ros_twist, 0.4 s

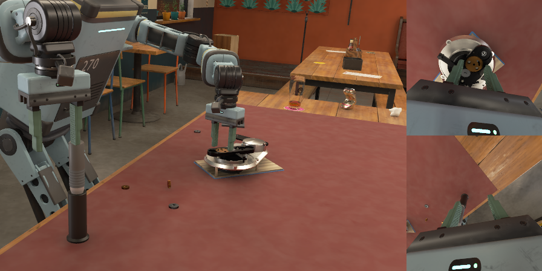R 426 -695 263, 0 1 -100, -51 -86 -1, 60. L 562 -41 89, 0 0 -100, -95 30 0, 47. Base. Camera 908 -1388 532, -28 92 -29, 95 31 6

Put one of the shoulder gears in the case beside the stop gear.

right_twist: {linear: {x: 0.000, y: 0.000, z: 0.000}, angular: {x: 0.00, y: 0.00, z: 0.00}}
right_gripper: {position: 0.060}
left_twist: {linear: {x: -0.067, y: 0.122, z: 0.055}, angular: {x: 0.00, y: 0.00, z: 0.31}}
left_gripper: {position: 0.038}
cmd_vel: {linear: {x: 0.000, y: 0.000}, angular: {z: 0.000}}
